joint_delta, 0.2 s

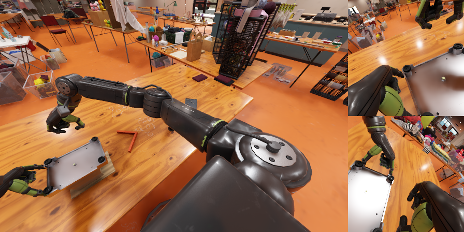R joints 80 1 -67 51 83 -67 -27, 594 92 211, 0 0 -100, 34 94 0, 22, tips 17 21 107, 17 72 108, 6 44 74, -10 40 66, -22 39 60. L joints 49 64 -58 107 62 -48 46, 508 248 127, -1 -34 -94, -100 5 -1, 68, tips 15 9 123, 15 -104 124, 6 -44 74, -10 -40 66, -21 -39 59. Torso joints 411. Base. Head -40 46. Camera 85 -49 620, 52 -45 -73, -65 -76 0

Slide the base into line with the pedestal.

R500500500500500500500499t500500500i500500500m500500499r500500500l500500499 L500499500500499499502496t502499501i500505502m500500499r500500499l500500500 B500500500 E501500
